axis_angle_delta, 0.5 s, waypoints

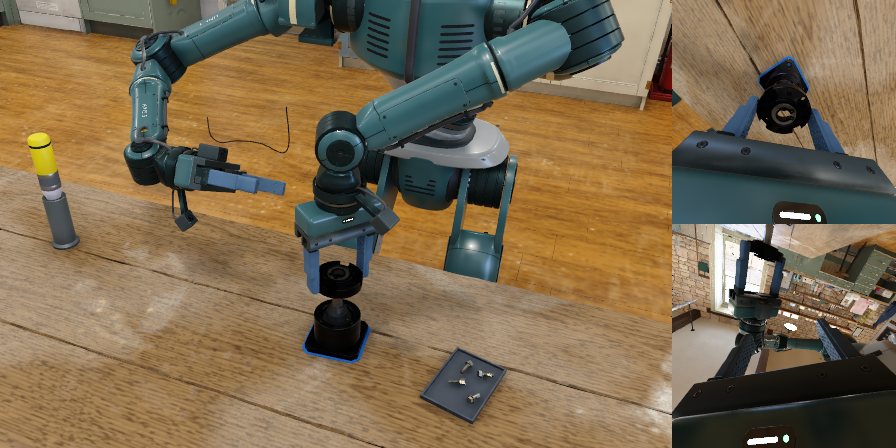R 407 -143 199, 0 100 0, -87 0 -50, 86. L 470 2 121, 0 0 -100, 77 -64 0, 68. Base. Camera 1140 262 676, -78 -31 -55, -37 93 1

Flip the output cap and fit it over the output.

right position: 0.0 0.0 0.0
left position: 0.0 0.0 -1.2; rotation: -0.08 -0.97 0.21 0.1; gripper: 5.5
base: 0.0 0.0 0.0
